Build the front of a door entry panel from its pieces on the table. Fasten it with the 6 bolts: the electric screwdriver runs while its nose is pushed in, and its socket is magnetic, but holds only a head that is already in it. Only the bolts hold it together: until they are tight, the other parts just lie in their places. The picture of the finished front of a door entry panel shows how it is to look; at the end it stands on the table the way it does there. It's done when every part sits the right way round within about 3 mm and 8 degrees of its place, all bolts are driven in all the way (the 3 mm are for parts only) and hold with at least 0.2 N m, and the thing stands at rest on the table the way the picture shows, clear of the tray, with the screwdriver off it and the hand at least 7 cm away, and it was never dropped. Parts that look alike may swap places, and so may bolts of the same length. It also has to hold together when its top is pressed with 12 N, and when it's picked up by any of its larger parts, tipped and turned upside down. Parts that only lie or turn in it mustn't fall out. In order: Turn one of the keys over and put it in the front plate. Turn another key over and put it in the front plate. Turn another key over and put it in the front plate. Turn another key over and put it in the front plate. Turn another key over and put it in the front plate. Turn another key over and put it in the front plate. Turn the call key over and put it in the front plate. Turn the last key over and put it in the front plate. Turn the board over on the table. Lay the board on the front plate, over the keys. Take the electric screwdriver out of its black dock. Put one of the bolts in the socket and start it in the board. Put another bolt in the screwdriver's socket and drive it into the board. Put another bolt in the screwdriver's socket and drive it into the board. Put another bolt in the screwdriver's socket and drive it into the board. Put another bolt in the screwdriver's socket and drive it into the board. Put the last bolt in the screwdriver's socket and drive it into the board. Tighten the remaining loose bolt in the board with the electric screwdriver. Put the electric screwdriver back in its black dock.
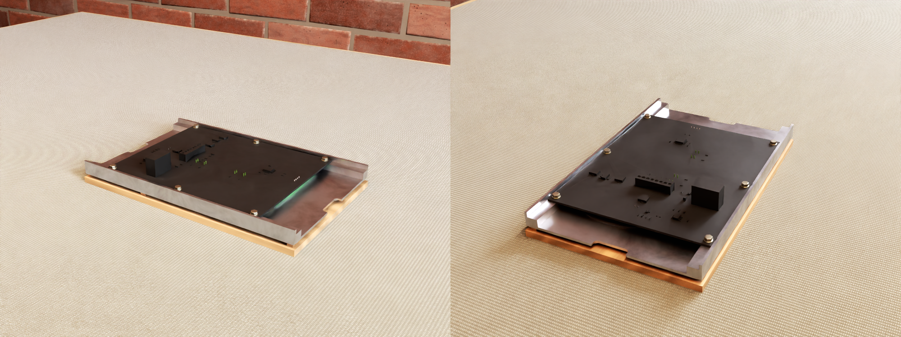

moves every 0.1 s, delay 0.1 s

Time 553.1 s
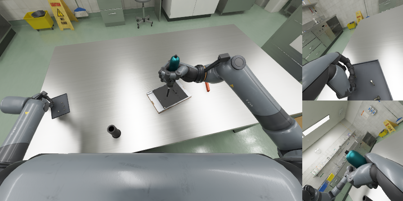C560 R508572313427498432432500573000t538559605i524537570m506536569r488533564e612592257 L352650331513598514577499436000t518460606i524447608m506456566r487458558e393596223 E500560

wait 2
L500499500
R496499501 L502493500
R490500503 L506485501
R487500503m500508490 L510484502500502497500
R486499503 L513486503499503495500
R484499504 L515488504499505492500
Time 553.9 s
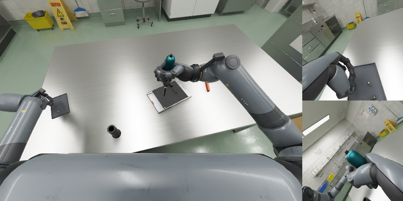C560 R503572315427498432432500573000t538559605i524537570m506536569r488533563e610593261 L356644332517598513575496434000t518460606i524447608m506456566r487458558e392595222 E500560

R482500505 L516489504499506489500e490489503
R479500505 L517491504499507488500
R477500505 L517492504498507487500
R477499505 L518493504498507487500
R477499505 L518493503498507487500
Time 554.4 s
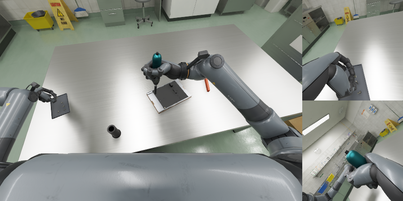C560 R492573318427498432432500573000t538559605i524537569m506536569r488533563e605594270 L366639334539592508564479426000t518460606i524447608m506456566r487458558e388591225 E500560

R477499505 L518494503499507488500
R478499506e491498518 L518494504499507488500
R478499506 L519495504498507487500
R478499506 L520495504498507487500
R477500506 L520495504498507488500
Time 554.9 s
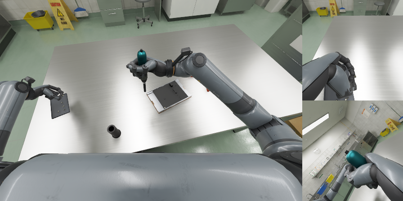C560 R479572321427498432432500573000t538559605i524537569m506536569r488533563e598594279 L377635336560580499546464419000t518460606i524448608m506456566r487458558e386590230 E500560

R477500505 L520495504498507488500
R477500505 L520496504498507488500
R478500505 L520496504498506488500
R478499506 L521496504498506488500
R478498506 L523495504498507488500
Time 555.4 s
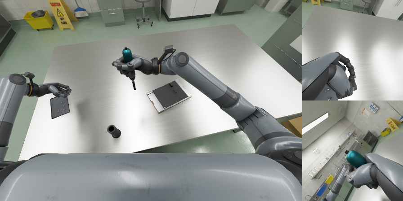C560 R467573324427498432432500573000t538559605i524537569m506536569r488533563e590595287 L389633338576564488527453416000t518460606i524448608m506456566r487458558e387592237 E500560

R478498505e486494515 L523495504497507488500
R477499504 L522495503497506488500
R477499505 L522496503498506488500
R477498506 L522496502498507487500
R478498506 L522495503497507488500
